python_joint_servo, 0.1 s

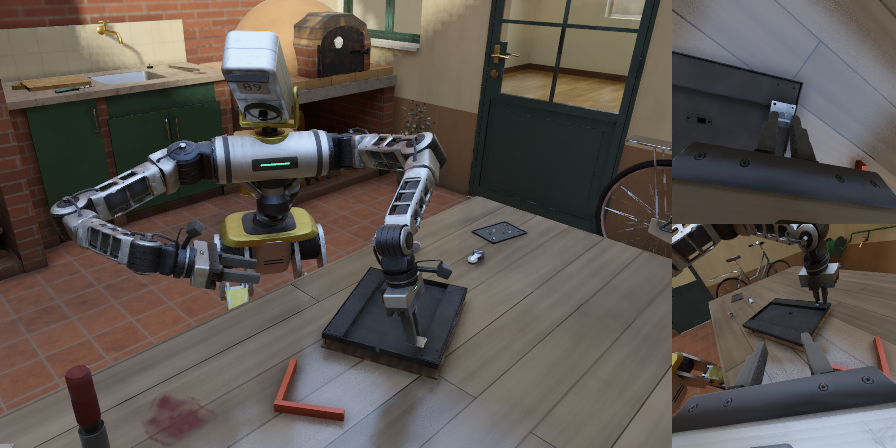R joints 69 58 -71 99 -34 55 106, 450 -104 193, 0 96 -29, 100 0 0, 48. L joints 106 21 -125 67 -79 71 95, 590 201 81, 16 20 -97, 79 -61 1, 17. Torso joints 307. Base. Camera 1404 -179 748, -87 23 -43, 25 97 1
right.servo_j([1.201, 1.020, -1.235, 1.726, -0.588, 0.954, 1.852])
right.gripper.move(0.048)
left.servo_j([1.856, 0.359, -2.182, 1.172, -1.385, 1.237, 1.654])
left.gripper.move(0.017)
torso.move(0.307)
base.move(0.000, 0.000, 0.000)

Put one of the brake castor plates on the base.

left.servo_j([1.842, 0.360, -2.182, 1.145, -1.386, 1.231, 1.631])
left.gripper.move(0.000)
